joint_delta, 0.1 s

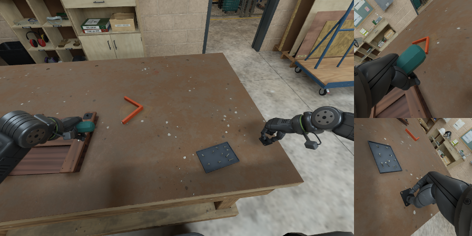R joints 65 89 -89 103 113 -36 -47, 428 -396 78, 0 0 -100, 72 70 0, 0, tips 13 31 103, 13 48 104, 6 37 56, -9 35 50, -18 34 45. L joints 18 57 -19 120 48 -72 31, 490 276 126, 0 -8 -100, -99 12 -1, 0, tips 14 -39 97, 19 -19 92, 5 -35 64, -8 -32 62, -19 -31 61. Torso joints 689. Base. Camera 130 -10 596, 65 -8 -76, -12 -99 0

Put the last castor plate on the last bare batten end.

R501501501506490500512501t500503499i500497499m500500500r500500500l500500501 L497504503499504503497500t505486494i504518481m500499497r500498493l501498490 B500512500
